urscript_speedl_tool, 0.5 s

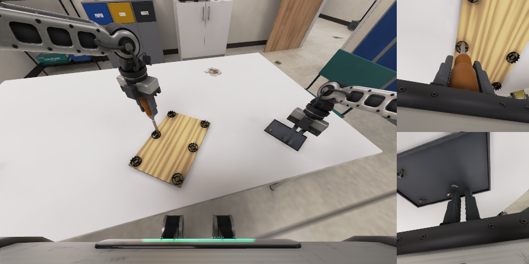R 369 446 306, -28 93 -24, 65 0 -76, 10. L -175 320 350, 0 100 -1, 92 0 -40, 37. Base. Head 0 52. Camera 464, 0 79 62, 100 0 0

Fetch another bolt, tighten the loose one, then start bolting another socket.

speedl(in_tool([0.002, -0.011, -0.033, -0.31, 0.28, -1.27]), a=5) # right
rq_move(232) # right
speedl(in_tool([0.000, 0.000, 0.012, 0.00, 0.00, 0.00]), a=5) # left
rq_move(193) # left
set_base([0.000, 0.000, 0.000])
set_head([0.00, 0.00])
